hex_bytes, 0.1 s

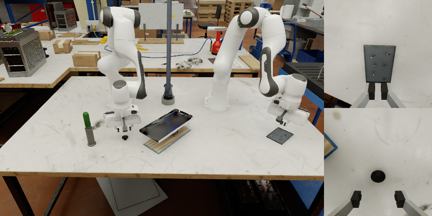R -214 730 1007, 0 100 0, -97 0 -24, 58. L 692 700 1023, 0 100 0, -65 0 76, 10. Camera 805, 0 51 86, 100 0 0

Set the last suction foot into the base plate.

8017FF81380080080046C801800800800800800E00
